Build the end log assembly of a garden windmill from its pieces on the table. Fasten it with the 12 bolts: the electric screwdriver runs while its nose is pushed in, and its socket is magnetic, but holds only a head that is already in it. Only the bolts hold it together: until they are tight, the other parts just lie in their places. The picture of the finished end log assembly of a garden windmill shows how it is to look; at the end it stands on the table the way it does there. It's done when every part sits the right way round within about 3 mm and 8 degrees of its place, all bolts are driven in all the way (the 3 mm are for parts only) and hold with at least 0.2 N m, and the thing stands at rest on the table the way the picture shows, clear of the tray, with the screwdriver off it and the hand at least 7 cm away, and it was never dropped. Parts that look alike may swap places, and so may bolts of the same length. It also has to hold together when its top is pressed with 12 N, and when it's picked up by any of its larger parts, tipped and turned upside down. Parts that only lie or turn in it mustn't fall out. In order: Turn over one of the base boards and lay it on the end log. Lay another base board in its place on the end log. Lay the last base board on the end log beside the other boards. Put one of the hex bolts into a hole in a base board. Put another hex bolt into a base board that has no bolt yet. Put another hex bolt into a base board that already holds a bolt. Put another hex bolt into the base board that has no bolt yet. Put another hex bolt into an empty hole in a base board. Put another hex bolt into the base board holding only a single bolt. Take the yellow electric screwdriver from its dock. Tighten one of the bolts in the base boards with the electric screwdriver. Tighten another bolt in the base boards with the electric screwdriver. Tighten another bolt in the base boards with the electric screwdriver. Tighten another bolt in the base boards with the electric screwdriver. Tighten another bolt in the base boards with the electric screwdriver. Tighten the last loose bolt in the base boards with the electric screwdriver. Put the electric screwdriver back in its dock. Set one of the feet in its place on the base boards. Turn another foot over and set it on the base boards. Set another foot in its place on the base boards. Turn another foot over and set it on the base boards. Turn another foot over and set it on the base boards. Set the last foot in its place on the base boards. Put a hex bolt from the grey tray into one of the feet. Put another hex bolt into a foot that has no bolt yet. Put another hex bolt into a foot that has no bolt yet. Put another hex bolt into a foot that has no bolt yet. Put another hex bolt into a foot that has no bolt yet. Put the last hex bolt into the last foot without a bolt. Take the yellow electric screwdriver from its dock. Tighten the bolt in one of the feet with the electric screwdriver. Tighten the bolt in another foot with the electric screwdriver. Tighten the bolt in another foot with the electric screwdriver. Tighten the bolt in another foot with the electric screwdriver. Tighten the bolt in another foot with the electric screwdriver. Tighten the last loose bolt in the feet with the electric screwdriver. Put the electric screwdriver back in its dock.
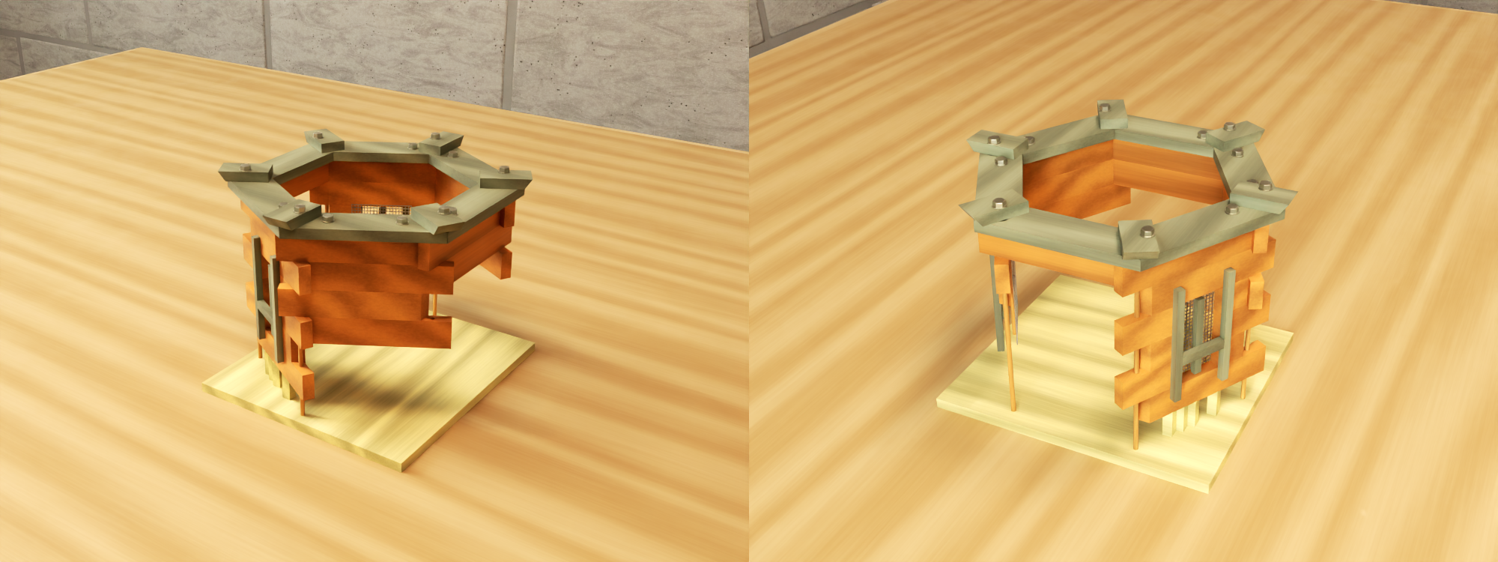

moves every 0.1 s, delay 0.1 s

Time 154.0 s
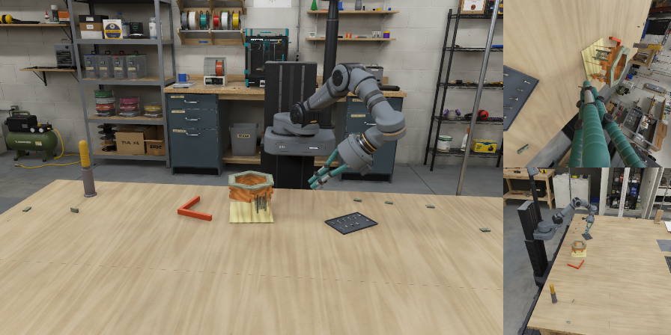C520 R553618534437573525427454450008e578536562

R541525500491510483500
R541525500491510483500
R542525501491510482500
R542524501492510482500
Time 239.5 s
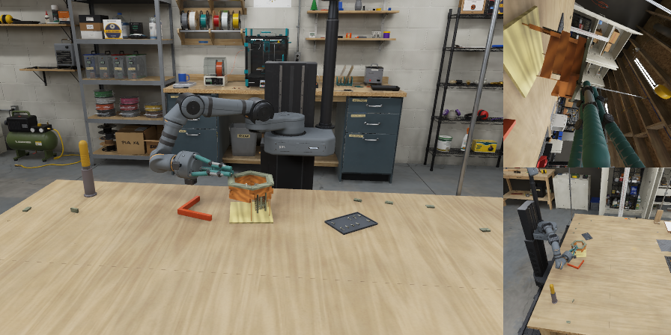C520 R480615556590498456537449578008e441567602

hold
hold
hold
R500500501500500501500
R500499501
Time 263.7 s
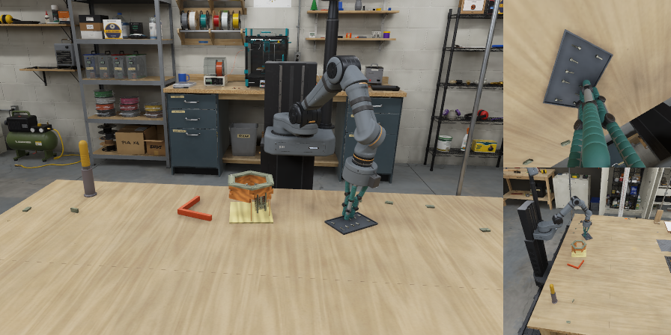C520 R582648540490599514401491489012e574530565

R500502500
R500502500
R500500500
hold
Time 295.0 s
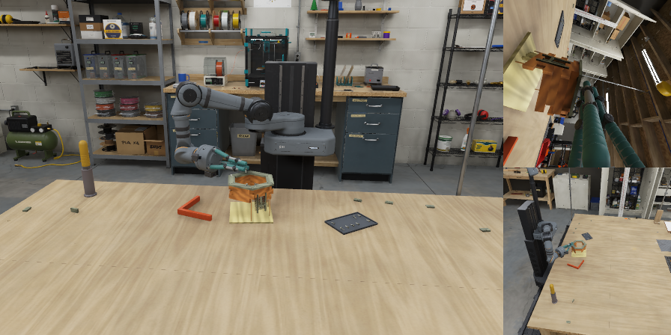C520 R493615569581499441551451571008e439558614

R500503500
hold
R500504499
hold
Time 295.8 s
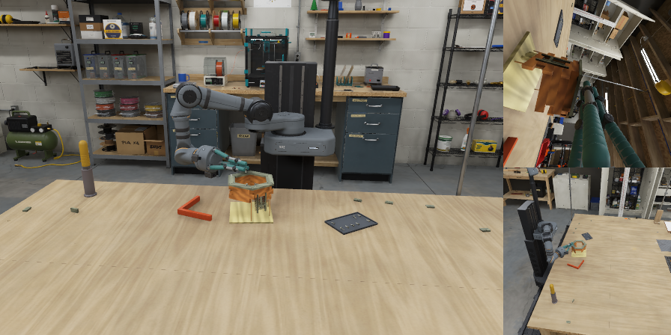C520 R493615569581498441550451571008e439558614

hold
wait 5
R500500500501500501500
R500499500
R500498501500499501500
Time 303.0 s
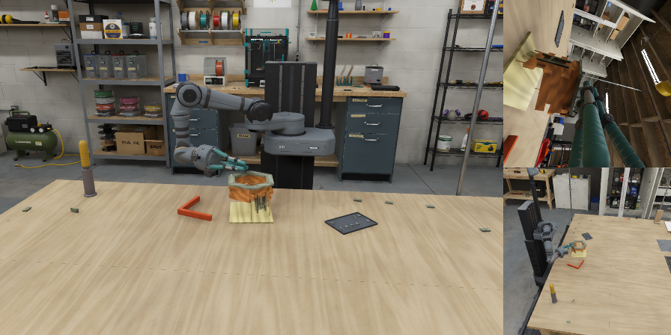C520 R492615569581499441551451571008e439558614

R500502500
hold
hold
R500503500
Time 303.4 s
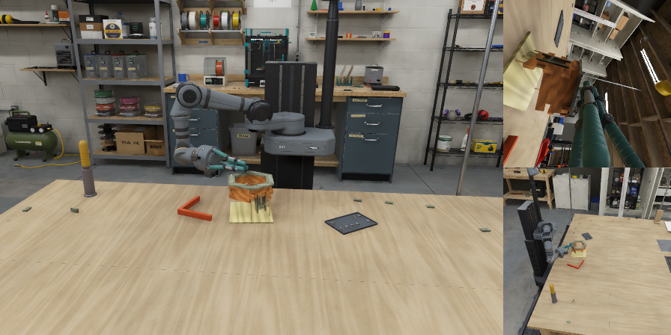C520 R492615569581498441550451571008e438558614

hold
R500504499
R501505499
R500500499500500500500
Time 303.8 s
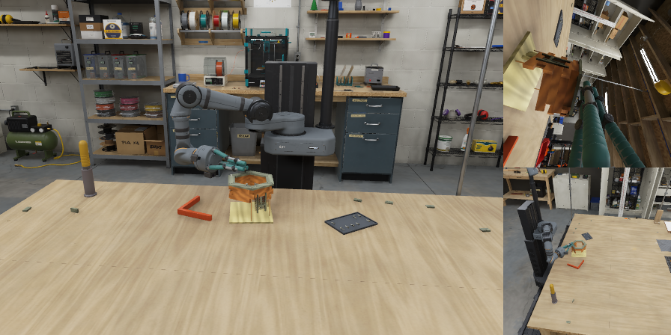C520 R492615570581497441550451571008e438559614

R500500499501500501500
hold
hold
hold
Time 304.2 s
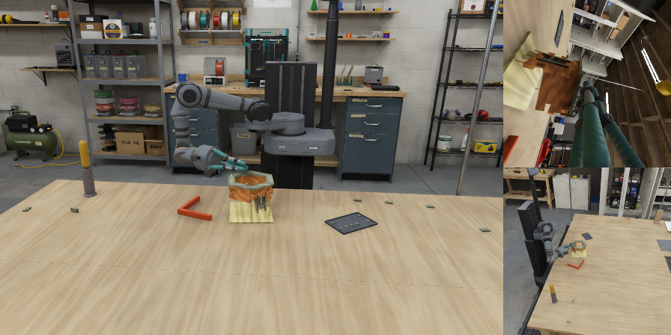C520 R492615569581498441551451571008e439558614

R500501500
hold
hold
hold
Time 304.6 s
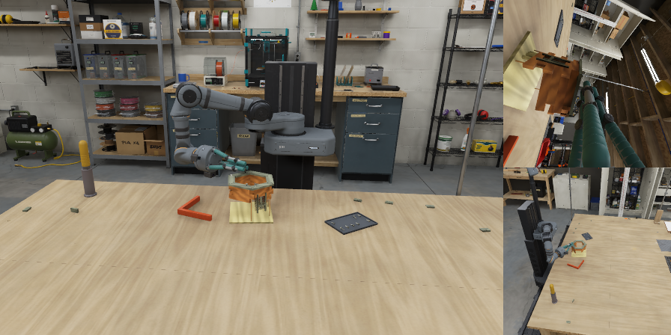C520 R492615569581498441550451571008e439558614

hold
R500500500500500501500
R501499500
R501499500500499501500
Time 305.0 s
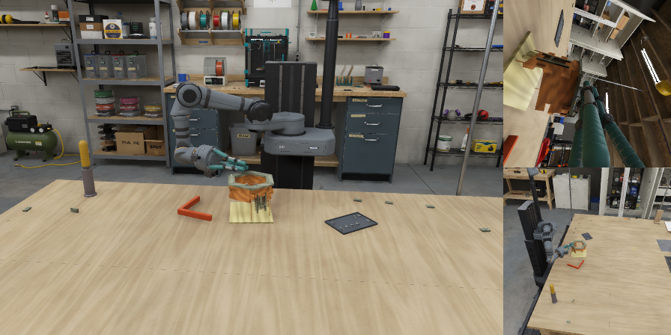C520 R492615569581499441551451571008e439558615

R502499500
R503500500
hold
R500501500
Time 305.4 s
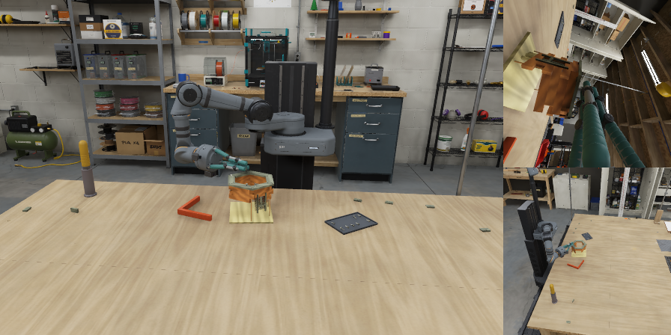C520 R493615569581499442551452572008e439557614

hold
R499501500
R500501500
R500501500
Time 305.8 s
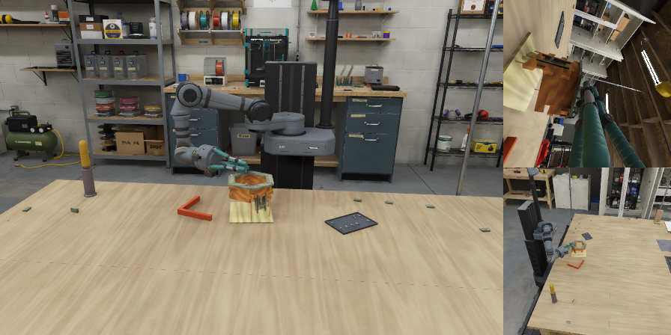C520 R493615569581499442550452572008e439558614

R500501500
R500501500
R500501500
R500501500
R500501500
R500502499
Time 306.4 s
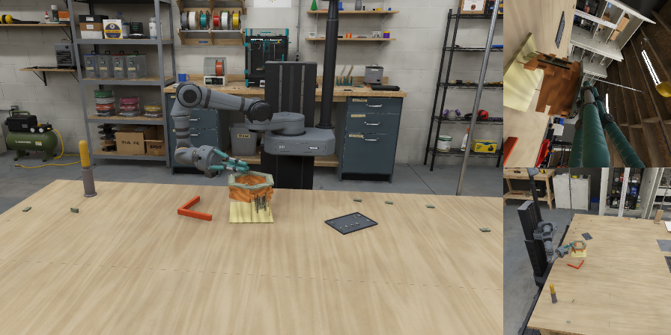C520 R493616569581499442550452571008e439558614

hold
hold
hold
hold
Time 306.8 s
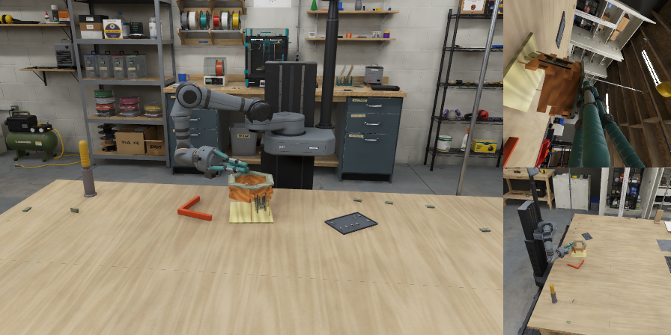C520 R493616569581499442551452571008e439559614

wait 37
R501500500500500500514
R501500500500500500506
hold
hold
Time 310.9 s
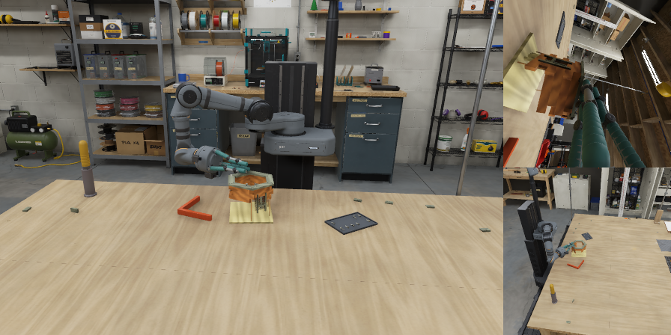C520 R493616569581499442551452571014e439559614

R500499500
R499498500
R499497501
R498497501
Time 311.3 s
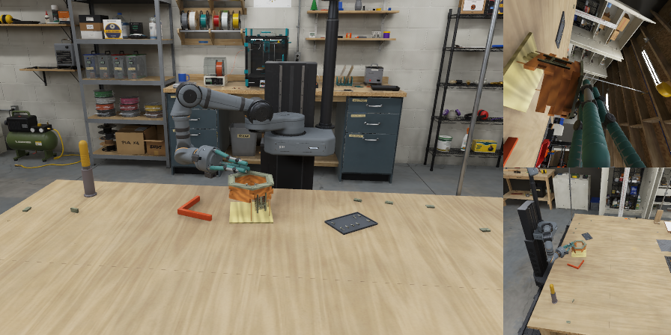C520 R493616569581499442551452571014e439558614

R497495501501501500500
R497492502502501502500
R497489503503500505500
R498486502505499508500
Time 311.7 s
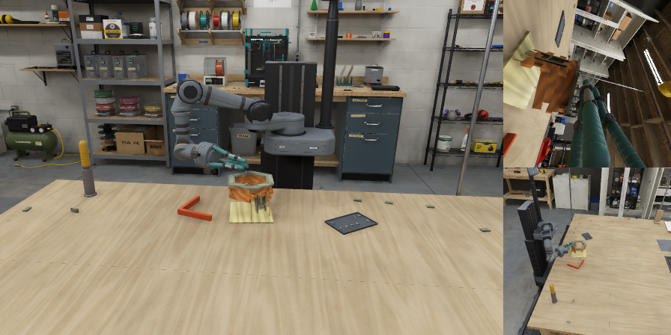C520 R492613570581502441552451570014e440554615

R499483501507499510500
R500481500509500513500
R505483497507499515503
R515490488500496517500
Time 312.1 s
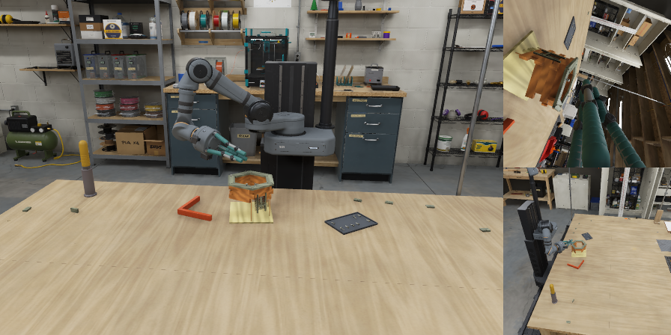C520 R491606570578523443561453564014e449536617

R524497479494493519500
R529500472490490522495
R532501471489488524500
R533503472489487525500
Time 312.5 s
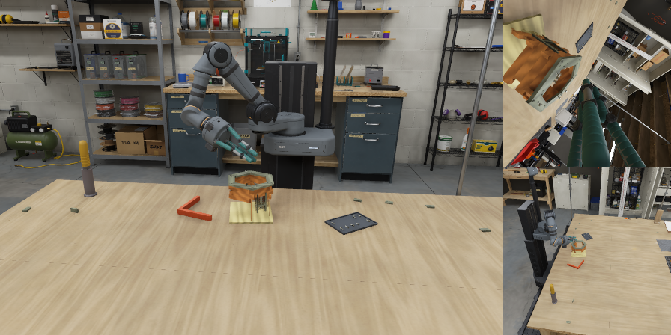C520 R502604560574543449563480575013e468521610

R533504472490486525500
R534504473491484524500
R535504474491483523500
R534504476492482523500
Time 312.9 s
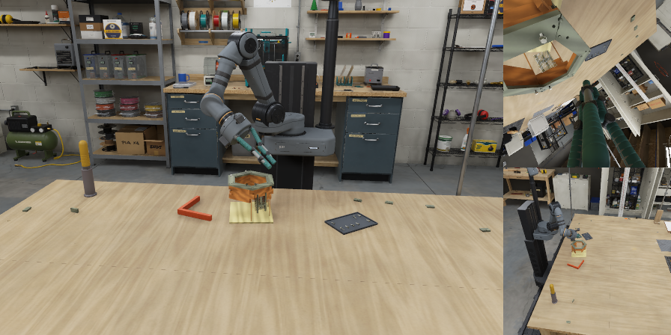C520 R516606548566562458545512588013e491513602

R534505478493481522500
R535507479493480521500
R536511482494479521500
R536516486495478520500
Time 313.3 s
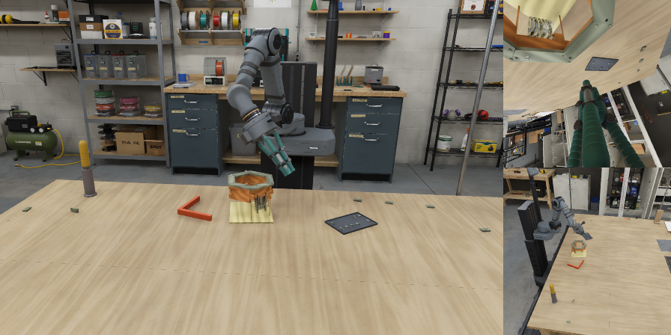C520 R531609538553579469510531595013e512509597

R535521489496477519500
R534524492497476518500
R533524495498475517500
R533523499499475516500
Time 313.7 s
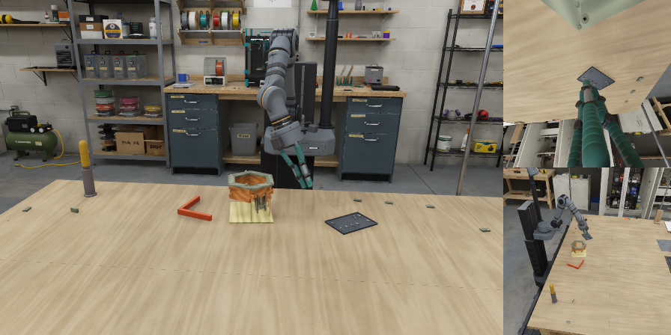C520 R547618534538590482467532589013e527510589

R532522502500474516500
R532521504501474515500
R532521506503474514500
R533521508504473513500
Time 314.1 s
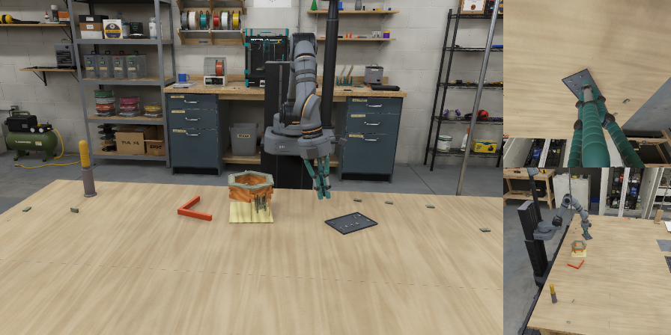C520 R561628534521598495429519568013e541513580

R533520509505473512500
R531519510506474511500
R528518511507476509500
R523515509506479507500
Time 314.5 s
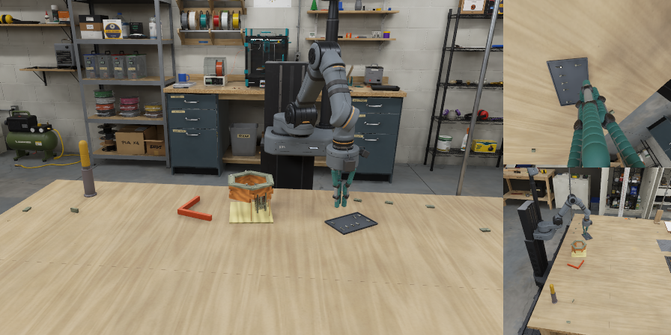C520 R575637538503600509406500535013e559520572

R517512506505484505500
R511511504503491503500
R506510502502495501500
hold
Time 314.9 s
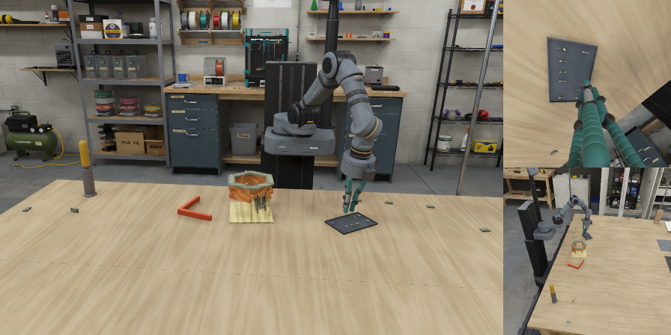C520 R582642541494598516401491515013e570527567

hold
hold
hold
hold
hold
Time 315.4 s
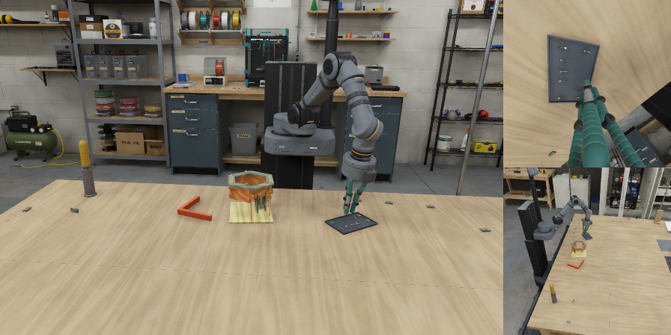C520 R582643541494598516401491513013e571528566

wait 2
R501500500
R505501501
R509503502500501500500
R510504504
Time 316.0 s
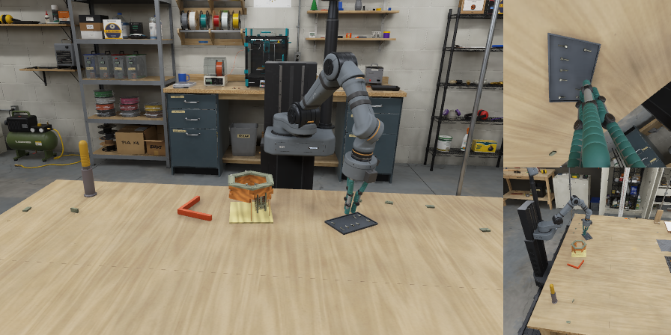C520 R583643541494598516401492514013e571528566

R509504504
R507504503
R505505502
R502505501
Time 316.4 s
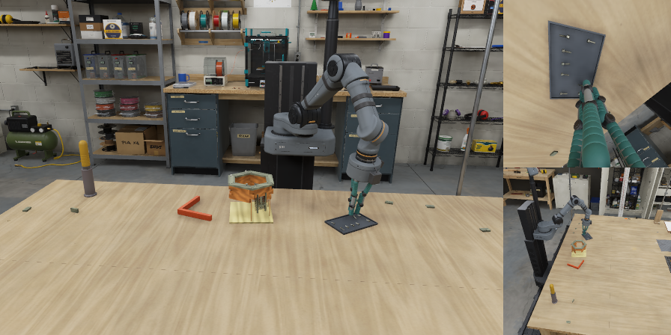C520 R587645542494598516401491514013e574529566

R501504501
hold
hold
hold
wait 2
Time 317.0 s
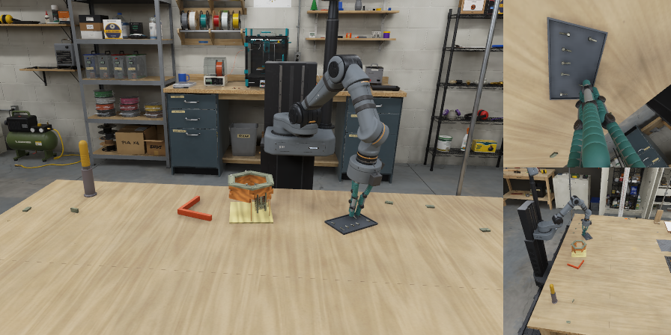C520 R587646543494598516401492514013e575530566

R499501500
R499502500
R500502500
R500503500
hold
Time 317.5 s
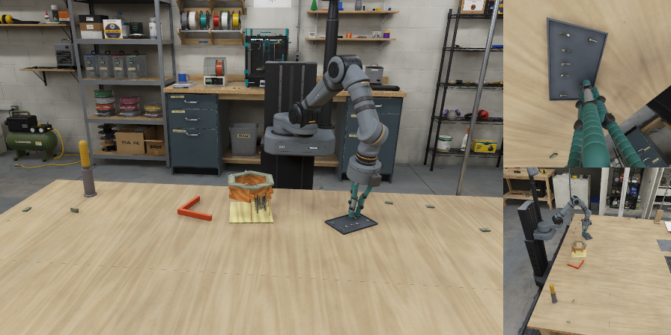C520 R587647543494598516401492514013e575530566

R499502500
R500502500
R500502500
hold
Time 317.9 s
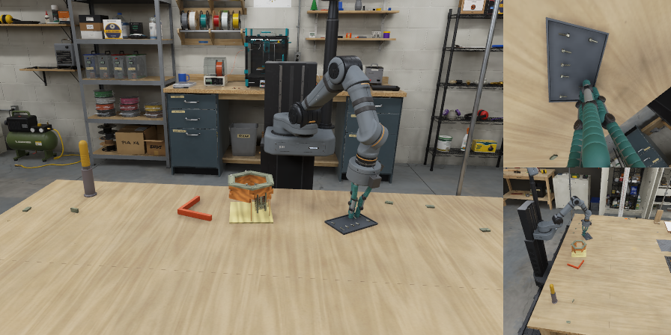C520 R587648543494598517401492514013e575531565

R500502500
hold
R500500500
hold
hold
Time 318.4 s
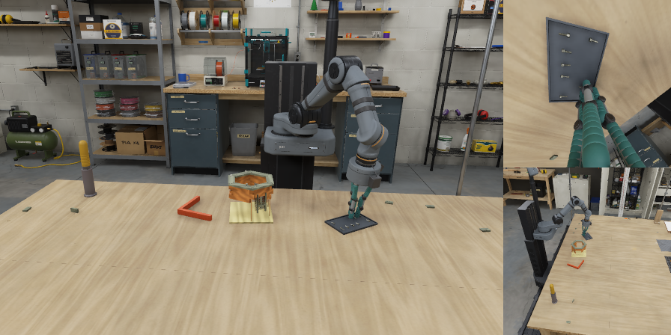C520 R587648543494598516401492514013e575531565

hold
hold
hold
R500500500500500500496
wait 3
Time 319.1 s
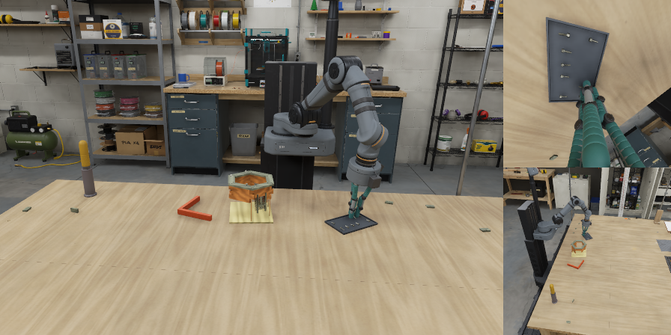C520 R587648543494598516401492514009e575531565

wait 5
R500500500500499500495
R500499500500499500495
R500498500500500500495
R500496500
